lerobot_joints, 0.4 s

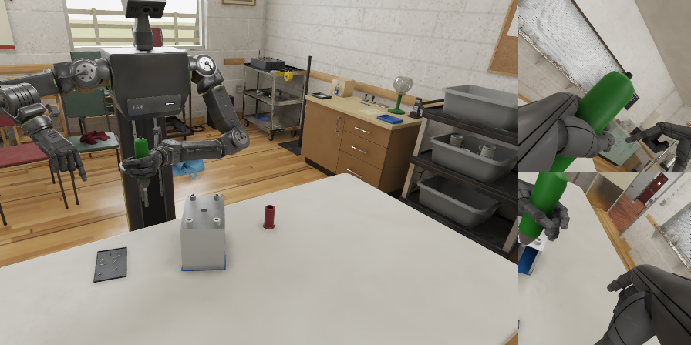R joints 23 82 -16 118 90 -63 -5, 454 -337 390, 0 1 -100, 82 57 0, 61, tips 13 -10 103, 13 89 104, 5 37 63, -8 34 55, -18 33 50. L joints 34 15 -74 108 129 31 -11, 428 -193 382, 9 -99 8, -99 -10 -14, 0, tips 15 -45 102, 17 -64 104, 5 -42 107, -10 -50 102, -23 -56 91. Torso joints 857. Base. Camera 1340 -368 791, -74 51 -44, 54 84 5
{"right_j1.pos": 23.1, "right_j2.pos": 82.0, "right_j3.pos": -15.7, "right_j4.pos": 117.9, "right_j5.pos": 90.1, "right_j6.pos": -63.2, "right_j7.pos": -5.2, "right_grip.pos": 75, "right_thumb_x.pos": 13.0, "right_thumb_y.pos": -10.5, "right_thumb_z.pos": 103.1, "right_index_x.pos": 12.9, "right_index_y.pos": 89.3, "right_index_z.pos": 103.7, "right_middle_x.pos": 5.1, "right_middle_y.pos": 36.6, "right_middle_z.pos": 62.7, "right_ring_x.pos": -8.0, "right_ring_y.pos": 33.7, "right_ring_z.pos": 55.0, "right_little_x.pos": -18.2, "right_little_y.pos": 33.3, "right_little_z.pos": 49.7, "left_j1.pos": 34.0, "left_j2.pos": 14.9, "left_j3.pos": -74.4, "left_j4.pos": 108.1, "left_j5.pos": 128.7, "left_j6.pos": 31.2, "left_j7.pos": -10.6, "left_grip.pos": 0, "left_thumb_x.pos": 14.8, "left_thumb_y.pos": -44.5, "left_thumb_z.pos": 102.2, "left_index_x.pos": 17.1, "left_index_y.pos": -64.0, "left_index_z.pos": 104.3, "left_middle_x.pos": 5.4, "left_middle_y.pos": -42.2, "left_middle_z.pos": 106.7, "left_ring_x.pos": -10.2, "left_ring_y.pos": -49.7, "left_ring_z.pos": 102.3, "left_little_x.pos": -22.6, "left_little_y.pos": -55.8, "left_little_z.pos": 91.4, "t1.pos": 856.5, "forward.pos": 0.0, "left.pos": 0.0, "turn_left.pos": 0.0}

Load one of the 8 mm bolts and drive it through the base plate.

{"right_j1.pos": 22.6, "right_j2.pos": 82.4, "right_j3.pos": -15.6, "right_j4.pos": 117.5, "right_j5.pos": 90.6, "right_j6.pos": -62.7, "right_j7.pos": -5.8, "right_grip.pos": 75, "right_thumb_x.pos": 12.6, "right_thumb_y.pos": -10.2, "right_thumb_z.pos": 103.9, "right_index_x.pos": 13.5, "right_index_y.pos": 89.0, "right_index_z.pos": 104.2, "right_middle_x.pos": 5.0, "right_middle_y.pos": 36.3, "right_middle_z.pos": 62.6, "right_ring_x.pos": -8.0, "right_ring_y.pos": 33.9, "right_ring_z.pos": 54.9, "right_little_x.pos": -18.1, "right_little_y.pos": 33.3, "right_little_z.pos": 49.7, "left_j1.pos": 34.4, "left_j2.pos": 14.6, "left_j3.pos": -74.7, "left_j4.pos": 107.9, "left_j5.pos": 129.4, "left_j6.pos": 31.5, "left_j7.pos": -11.2, "left_grip.pos": 0, "left_thumb_x.pos": 14.5, "left_thumb_y.pos": -70.7, "left_thumb_z.pos": 87.4, "left_index_x.pos": 17.3, "left_index_y.pos": -58.2, "left_index_z.pos": 104.0, "left_middle_x.pos": 4.5, "left_middle_y.pos": -31.2, "left_middle_z.pos": 101.7, "left_ring_x.pos": -10.3, "left_ring_y.pos": -49.6, "left_ring_z.pos": 102.4, "left_little_x.pos": -22.4, "left_little_y.pos": -55.2, "left_little_z.pos": 91.4, "t1.pos": 856.7, "forward.pos": -0.1, "left.pos": 1.1, "turn_left.pos": 0.0}
